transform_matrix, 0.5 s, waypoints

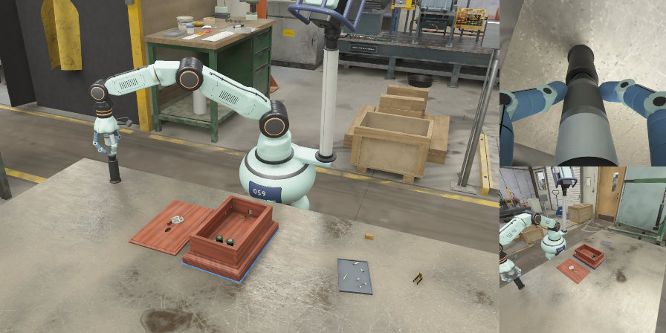R 268 -582 136, 1 3 -100, 100 0 1, 30, tips 0 -24 145, 21 14 146, -18 9 143. Base. Camera 1561 565 907, -82 -34 -45, -39 92 2
matrix: 0.000 1.000 0.012 0.268 0.999 -0.001 0.032 -0.582 0.032 0.012 -0.999 0.136; gripper: 0.030; thumb: 0.000 -0.024 0.145; index: 0.021 0.014 0.146; middle: -0.018 0.009 0.143
base: 0.000 0.000 0.000

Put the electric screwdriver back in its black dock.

matrix: 0.000 1.000 0.014 0.268 1.000 -0.001 0.029 -0.582 0.029 0.014 -0.999 0.137; gripper: 0.039; thumb: 0.000 -0.028 0.145; index: 0.025 0.016 0.146; middle: -0.023 0.012 0.144
